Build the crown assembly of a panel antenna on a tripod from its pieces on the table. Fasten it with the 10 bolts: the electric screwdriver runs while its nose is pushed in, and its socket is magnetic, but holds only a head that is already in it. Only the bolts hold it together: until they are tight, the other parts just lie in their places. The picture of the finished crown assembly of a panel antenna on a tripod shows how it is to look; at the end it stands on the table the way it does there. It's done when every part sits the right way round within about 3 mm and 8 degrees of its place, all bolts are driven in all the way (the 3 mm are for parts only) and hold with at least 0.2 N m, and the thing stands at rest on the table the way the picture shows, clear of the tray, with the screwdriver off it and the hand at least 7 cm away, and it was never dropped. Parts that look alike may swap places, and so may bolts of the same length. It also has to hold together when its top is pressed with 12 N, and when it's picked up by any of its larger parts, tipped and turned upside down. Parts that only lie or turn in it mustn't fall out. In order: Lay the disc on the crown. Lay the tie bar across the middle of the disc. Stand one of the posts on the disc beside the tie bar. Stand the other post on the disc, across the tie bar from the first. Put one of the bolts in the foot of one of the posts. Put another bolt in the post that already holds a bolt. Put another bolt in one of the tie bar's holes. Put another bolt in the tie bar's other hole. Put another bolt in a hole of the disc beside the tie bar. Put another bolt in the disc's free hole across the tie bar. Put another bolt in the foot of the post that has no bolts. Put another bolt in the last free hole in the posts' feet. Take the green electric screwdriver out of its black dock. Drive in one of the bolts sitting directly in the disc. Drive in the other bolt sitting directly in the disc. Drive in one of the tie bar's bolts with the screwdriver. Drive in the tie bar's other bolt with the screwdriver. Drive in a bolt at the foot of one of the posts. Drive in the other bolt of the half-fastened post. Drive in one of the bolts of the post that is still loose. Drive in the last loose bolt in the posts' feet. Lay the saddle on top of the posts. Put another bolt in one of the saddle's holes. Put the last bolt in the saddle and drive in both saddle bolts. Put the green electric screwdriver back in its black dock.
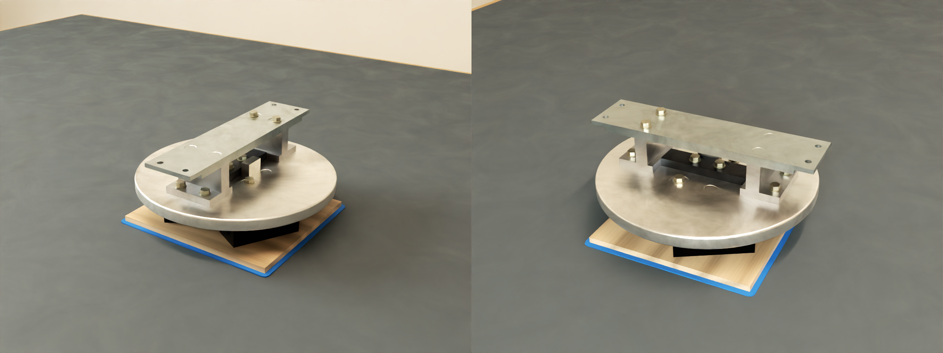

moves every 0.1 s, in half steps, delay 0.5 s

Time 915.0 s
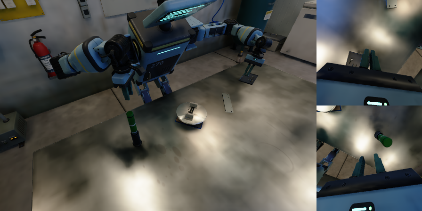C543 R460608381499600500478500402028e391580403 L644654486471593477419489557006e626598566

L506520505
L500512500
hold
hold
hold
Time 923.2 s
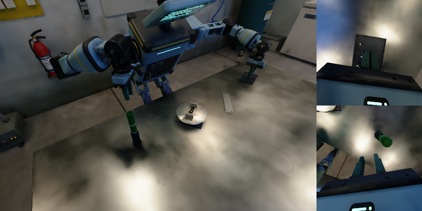C543 R460608381499600500478500402028e391580403 L656667496472591469427501568002e624598570

L498508499
hold
L500506500500500500514
L500506500500500500507
hold
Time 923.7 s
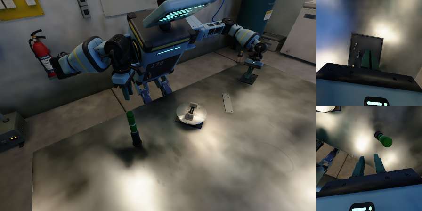C543 R460608381499600500478500402028e391580403 L654669498472591469427500568002e623598572

hold
hold
hold
hold
hold
hold
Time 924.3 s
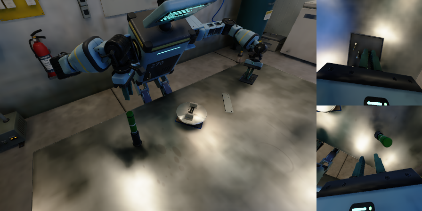C543 R460608381499600500478500402028e391580403 L654670498472591469427500568009e623598572

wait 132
L500498500
L498490499499500502500
L500482500495500504500
L502470501485500514500
L504462505474500525508
L507464508465500534500
L508472506461500536500
L508490503467500528500
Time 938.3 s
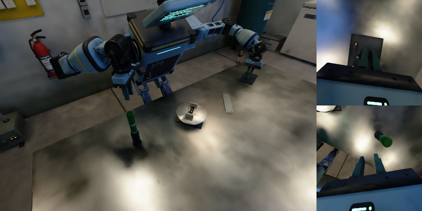C543 R460608381499600500478500402028e391580403 L654668498471591469427501568009e623598572

L505508504479500519500
L502516501490500510500
L500516500
hold
hold
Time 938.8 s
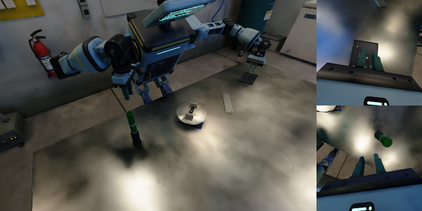C543 R460608381499600500478500402028e391580403 L656660499451568446427501568017e623598572

hold
hold
hold
hold
hold
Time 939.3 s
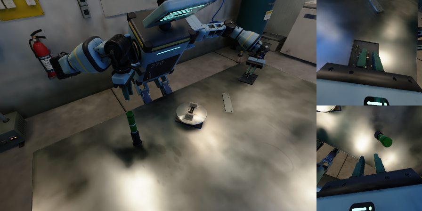C543 R460608381499600500478500402028e391580403 L656663499447561442427501568017e625601568

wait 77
L500502500
L499508502
L499516502
L500522500
L500524500
L500518500
L500512500
hold
L500502500
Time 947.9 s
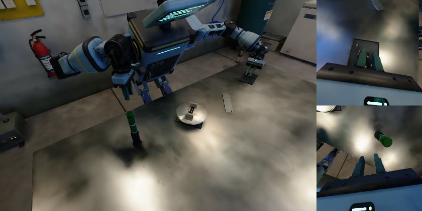C543 R460608381499600500478500402028e391580403 L656665500447561442427501568017e625601568

L500500500500500500483
hold
hold
hold
hold
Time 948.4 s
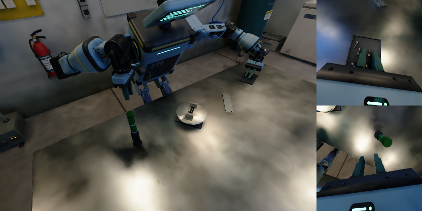C543 R460608381499600500478500402028e391580403 L656669500447561442427501568017e626603567

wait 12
L500492500
L500484497
L495472494503498502500
L485464489506496505500
L472460477513490509500
L458460462519486514500
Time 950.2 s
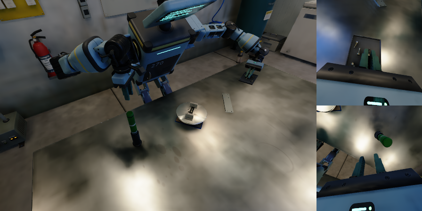C543 R460608381499600500478500402028e391580403 L656669500447561442427501568008e626603567

L443466449527482517500
L434472441532476521500
L430474436535474520500
L429476435536472522500
L429480438536472522500
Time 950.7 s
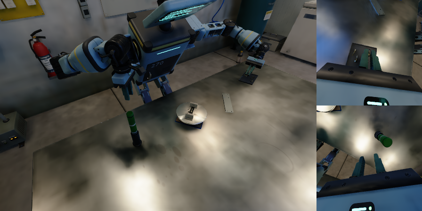C543 R460608381499600500478500402028e391580403 L652660496446563443423492564008e624600570

L426482438536472522500
L425484437536470519500
L423486436536468519500e517504460
L424486434537468517500
L424488434537468517500
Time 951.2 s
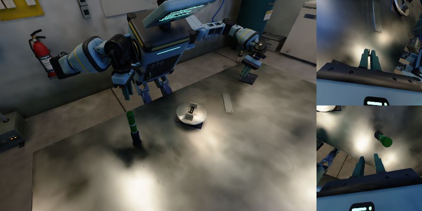C543 R460608381499600500478500402028e391580403 L633653479446569452416460537008e624598571

L421492435535468516500e520508433
L420490436537466514500
L422490438538466513500
L425492437536466512500
L426494436536466512500
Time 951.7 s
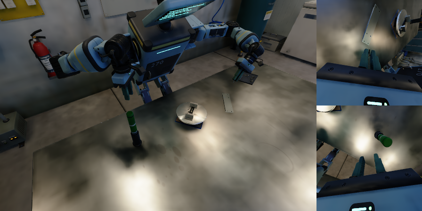C543 R460608381499600500478500402028e391580403 L615649463446574460419441500008e628600560

L424496434536464512500e499490400
L424498434536464509500
L423500433536464509500
L423502436536462509500
L425504437535462506500
